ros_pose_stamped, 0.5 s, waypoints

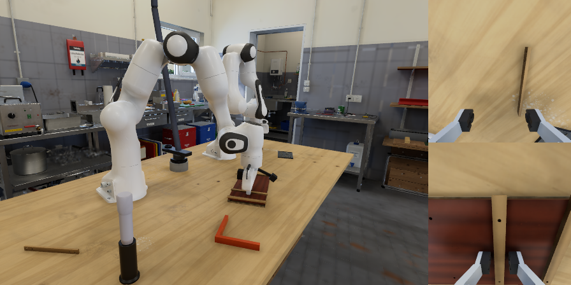R 457 -52 30, 0 0 -100, 34 -94 0, 23. L 86 705 73, 0 0 -100, 75 66 0, 68. Camera 904 -931 464, -57 79 -23, 81 59 2
right_pose: {position: {x: 0.4572, y: -0.0523, z: 0.0298}, orientation: {x: -0.985, y: -0.175, z: 0.001, w: 0.002}}
right_gripper: {position: 0.0230}
left_pose: {position: {x: 0.0862, y: 0.7054, z: 0.0734}, orientation: {x: 0.413, y: 0.911, z: 0.001, w: 0.000}}
left_gripper: {position: 0.0681}

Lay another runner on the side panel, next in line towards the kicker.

right_pose: {position: {x: 0.4553, y: -0.0586, z: 0.0512}, orientation: {x: -0.986, y: -0.167, z: 0.000, w: 0.002}}
left_pose: {position: {x: 0.0860, y: 0.7054, z: 0.0735}, orientation: {x: 0.413, y: 0.911, z: 0.001, w: 0.000}}
